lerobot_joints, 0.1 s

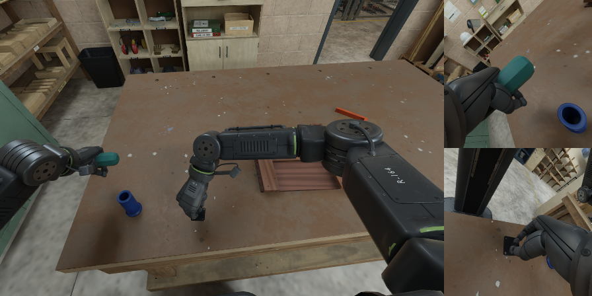R joints 73 20 -96 94 110 -67 -77, 368 31 60, 0 0 -100, -79 61 0, 0, tips 13 31 104, 13 48 104, 6 37 56, -9 35 50, -18 34 45. L joints 18 57 -19 120 48 -72 32, 490 278 125, 0 -9 -100, -99 12 -1, 0, tips 13 -37 98, 18 -21 94, 5 -35 65, -8 -31 63, -19 -31 61. Torso joints 690. Base. Camera 131 -7 597, 65 -8 -76, -12 -99 0
{"right_j1.pos": 73.2, "right_j2.pos": 20.2, "right_j3.pos": -96.4, "right_j4.pos": 94.0, "right_j5.pos": 109.5, "right_j6.pos": -67.0, "right_j7.pos": -76.9, "right_grip.pos": 0, "right_thumb_x.pos": 13.0, "right_thumb_y.pos": 30.7, "right_thumb_z.pos": 103.6, "right_index_x.pos": 13.5, "right_index_y.pos": 48.3, "right_index_z.pos": 104.2, "right_middle_x.pos": 5.7, "right_middle_y.pos": 36.7, "right_middle_z.pos": 56.1, "right_ring_x.pos": -8.7, "right_ring_y.pos": 34.6, "right_ring_z.pos": 49.6, "right_little_x.pos": -18.1, "right_little_y.pos": 34.2, "right_little_z.pos": 44.9, "left_j1.pos": 17.7, "left_j2.pos": 57.0, "left_j3.pos": -18.8, "left_j4.pos": 119.8, "left_j5.pos": 48.0, "left_j6.pos": -71.6, "left_j7.pos": 31.5, "left_grip.pos": 0, "left_thumb_x.pos": 12.9, "left_thumb_y.pos": -37.5, "left_thumb_z.pos": 97.7, "left_index_x.pos": 18.1, "left_index_y.pos": -21.3, "left_index_z.pos": 93.5, "left_middle_x.pos": 5.0, "left_middle_y.pos": -34.9, "left_middle_z.pos": 64.6, "left_ring_x.pos": -8.2, "left_ring_y.pos": -31.4, "left_ring_z.pos": 62.7, "left_little_x.pos": -19.3, "left_little_y.pos": -30.8, "left_little_z.pos": 61.1, "t1.pos": 689.5, "forward.pos": 0.0, "left.pos": 0.0, "turn_left.pos": 0.0}

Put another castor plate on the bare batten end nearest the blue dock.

{"right_j1.pos": 74.2, "right_j2.pos": 29.2, "right_j3.pos": -96.5, "right_j4.pos": 98.7, "right_j5.pos": 109.1, "right_j6.pos": -61.9, "right_j7.pos": -70.8, "right_grip.pos": 0, "right_thumb_x.pos": 12.9, "right_thumb_y.pos": 33.2, "right_thumb_z.pos": 102.5, "right_index_x.pos": 13.7, "right_index_y.pos": 46.4, "right_index_z.pos": 103.8, "right_middle_x.pos": 5.7, "right_middle_y.pos": 36.6, "right_middle_z.pos": 55.9, "right_ring_x.pos": -8.8, "right_ring_y.pos": 34.7, "right_ring_z.pos": 49.4, "right_little_x.pos": -17.9, "right_little_y.pos": 34.2, "right_little_z.pos": 44.8, "left_j1.pos": 17.9, "left_j2.pos": 57.0, "left_j3.pos": -18.9, "left_j4.pos": 120.0, "left_j5.pos": 47.9, "left_j6.pos": -72.0, "left_j7.pos": 31.6, "left_grip.pos": 0, "left_thumb_x.pos": 22.5, "left_thumb_y.pos": -51.5, "left_thumb_z.pos": 92.6, "left_index_x.pos": 21.6, "left_index_y.pos": -3.3, "left_index_z.pos": 75.0, "left_middle_x.pos": 5.0, "left_middle_y.pos": -36.0, "left_middle_z.pos": 61.4, "left_ring_x.pos": -8.7, "left_ring_y.pos": -33.9, "left_ring_z.pos": 55.0, "left_little_x.pos": -18.0, "left_little_y.pos": -33.2, "left_little_z.pos": 50.2, "t1.pos": 689.5, "forward.pos": 0.0, "left.pos": 0.2, "turn_left.pos": 0.0}
